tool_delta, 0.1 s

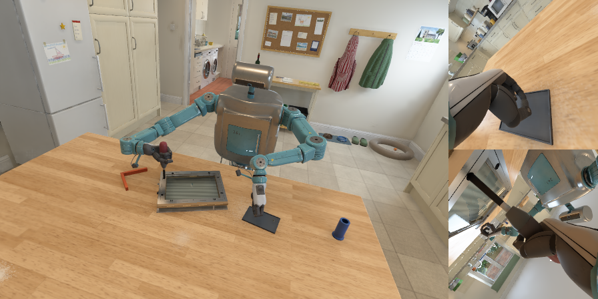R -185 554 863, 65 -1 -76, 76 -7 65, 0, tips 35 62 103, 20 36 70, 6 35 69. L 205 710 734, 2 100 -2, -14 2 99, 0, tips 17 -38 106, 19 -52 108, 7 -44 70. Base. Camera 1501, 5 48 87, 99 -10 0

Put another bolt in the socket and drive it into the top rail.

R473510508501500501500t499503499i502511486m500509489 L506509485506495507500t500499500i501501499m500500499
